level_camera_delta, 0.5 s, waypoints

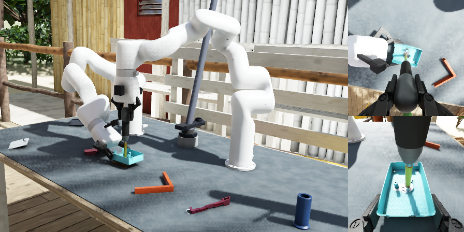R -208 477 1369, 67 50 -55, -64 0 -77, 85. L -178 307 1339, 0 100 0, 90 0 -44, 35. Camera 518, 1 22 97, 100 -4 0

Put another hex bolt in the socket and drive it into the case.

R500500500500499500489 L502497501500500499465
